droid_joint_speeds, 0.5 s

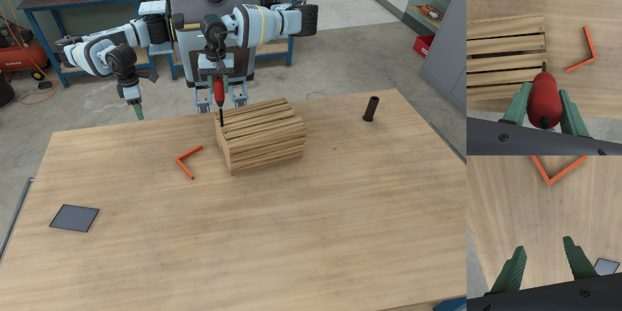R joints 119 66 -81 117 97 -101 -48, 430 -329 267, 0 0 -100, 99 16 0, 52. L joints 134 7 -88 87 108 -95 72, 450 -38 334, 1 0 -100, -15 -99 0, 37. Torso joints 423. Base. Camera 1331 -89 931, -68 7 -73, 14 99 -4

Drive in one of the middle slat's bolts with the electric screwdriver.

[0.00, 0.00, 0.00, 0.00, 0.00, 0.00, 0.00, 0.53, -0.02, 0.00, -0.01, 0.01, -0.02, 0.01, 0.00, 0.75, 0.000, 0.000, 0.000, 0.000]
